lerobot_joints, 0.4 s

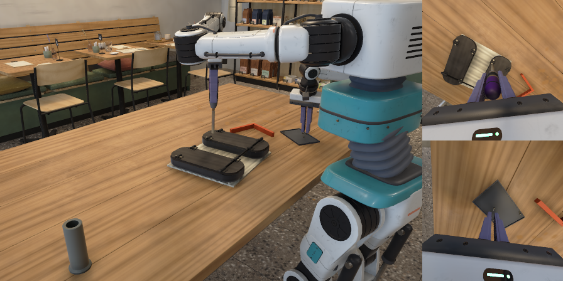R joints 43 32 -66 109 42 -105 125, 408 -176 38, 11 -19 -98, 88 48 0, 8. L joints 83 37 -79 87 84 -97 -71, 521 205 205, 0 1 -100, 87 -50 0, 32. Torso joints 391. Base. Camera -483 880 565, 76 -51 -40, -55 -83 0
{"right_j1.pos": 43.3, "right_j2.pos": 32.3, "right_j3.pos": -65.7, "right_j4.pos": 109.0, "right_j5.pos": 41.9, "right_j6.pos": -105.1, "right_j7.pos": 124.9, "right_grip.pos": 6, "left_j1.pos": 83.4, "left_j2.pos": 37.2, "left_j3.pos": -78.8, "left_j4.pos": 86.7, "left_j5.pos": 83.7, "left_j6.pos": -97.2, "left_j7.pos": -71.1, "left_grip.pos": 25, "t1.pos": 390.6, "forward.pos": 0.0, "left.pos": 0.0, "turn_left.pos": 0.0}

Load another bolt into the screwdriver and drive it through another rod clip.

{"right_j1.pos": 43.0, "right_j2.pos": 31.9, "right_j3.pos": -65.8, "right_j4.pos": 108.2, "right_j5.pos": 41.2, "right_j6.pos": -105.0, "right_j7.pos": 125.8, "right_grip.pos": 7, "left_j1.pos": 83.5, "left_j2.pos": 37.2, "left_j3.pos": -78.7, "left_j4.pos": 86.8, "left_j5.pos": 83.7, "left_j6.pos": -97.3, "left_j7.pos": -71.0, "left_grip.pos": 0, "t1.pos": 390.7, "forward.pos": 0.0, "left.pos": 0.0, "turn_left.pos": 0.0}
